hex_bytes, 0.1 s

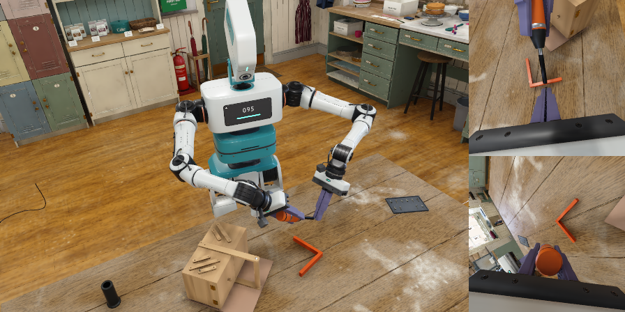R 145 894 949, 65 70 28, -76 60 26, 37. L 240 968 1028, -36 89 -29, -63 0 77, 2. Base. Camera 1854, -4 55 84, 100 8 0

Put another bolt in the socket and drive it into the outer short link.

800800800800800800FF282A8007F0800800800FFF800800800
